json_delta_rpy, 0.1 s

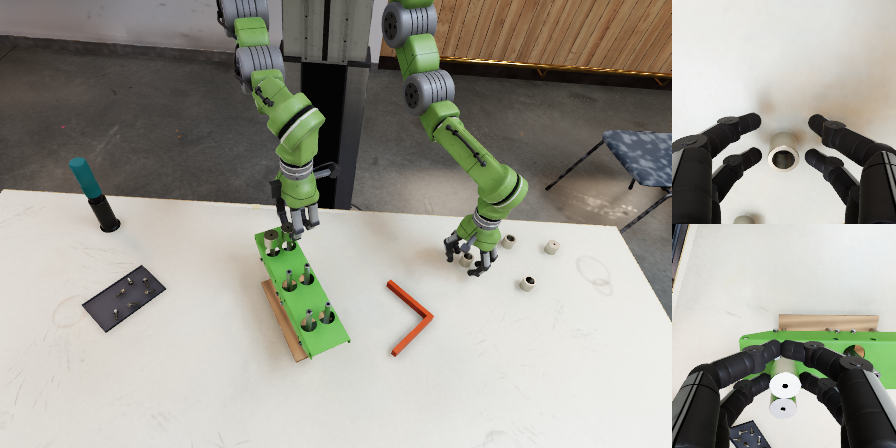R 536 -32 945, 1 0 -100, 87 50 1, 0, tips 18 -8 142, 18 4 140, -18 21 146, -18 -20 146. L 486 383 788, 0 0 -100, -64 -77 0, 42, tips 18 29 147, 18 -29 147, -18 -29 147, -18 29 147. Base. Camera 1100 17 1591, -66 4 -75, -2 100 7

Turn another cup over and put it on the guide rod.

{"right": {"position": {"x": 0.5, "y": 0.0, "z": -2.5}}, "left": {"grip": 0.19, "thumb": {"thumb_x": 0.0, "thumb_y": -4.4, "thumb_z": 0.0}, "index": {"index_x": 0.0, "index_y": 4.7, "index_z": 0.0}, "middle": {"middle_x": 0.0, "middle_y": 4.3, "middle_z": 0.0}, "ring": {"ring_x": 0.0, "ring_y": -4.7, "ring_z": 0.0}}}
